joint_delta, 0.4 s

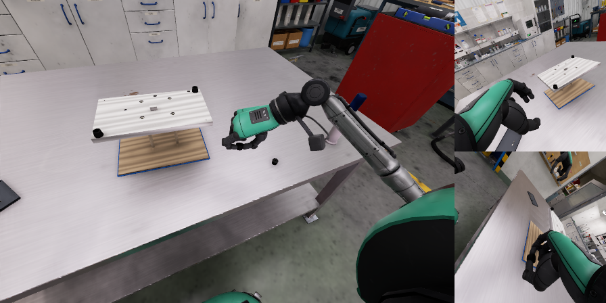R joints 13 51 3 121 84 -76 -53, 447 -228 122, 25 7 -97, 23 96 13, 5, tips 17 33 106, 18 61 107, 6 44 63, -11 42 57, -22 42 52. L joints 31 34 12 126 64 -94 16, 482 229 262, 11 -39 -91, -94 26 -22, 43, tips 15 -18 125, 24 -76 125, 6 -75 125, -10 -40 66, -21 -39 59. Torso joints 206. Base. Head -24 39. Camera 151 -35 493, 59 -32 -74, -40 -91 7

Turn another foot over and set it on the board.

R649497471473567444723495t500502499i501496498m500500501r500500500l501499501 L536454482438520492616500t500500500i500500500r500500500l500500499
